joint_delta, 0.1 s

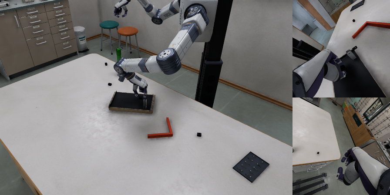R joints 41 41 -11 113 48 -103 17, 550 -300 340, 0 0 -100, 99 17 0, 9, tips 17 30 106, 18 65 108, 6 44 74, -10 40 66, -21 39 59. L joints 55 57 -82 93 89 -104 -149, 376 359 69, -2 1 -100, 99 -11 -2, 7, tips 15 -31 124, 16 -62 124, 7 -45 63, -10 -43 56, -22 -42 51. Torso joints 748. Base. Camera 330 1448 856, 1 -81 -59, -100 -1 0

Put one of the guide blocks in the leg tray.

R500500500500500500500501t500500500i500500500m500500500r500501500l500499500 L490492497486491512493493t501491497i501509497m500500500r500500500l500500500 B500500500
